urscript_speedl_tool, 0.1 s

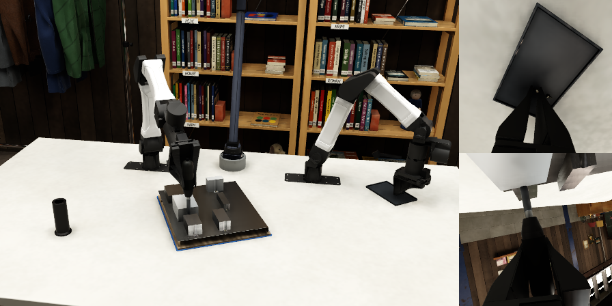R -105 639 1249, 34 43 -84, 93 0 37, 32. L 580 774 1480, -1 100 0, 72 1 69, 11. Camera 791, 1 40 92, 100 -2 0

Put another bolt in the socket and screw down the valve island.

speedl(in_tool([0.000, 0.000, 0.000, -0.02, 0.00, -0.03]), a=5) # right
rq_move(179) # right
speedl(in_tool([-0.004, -0.003, 0.014, 0.02, 0.01, -0.08]), a=5) # left
rq_move(195) # left
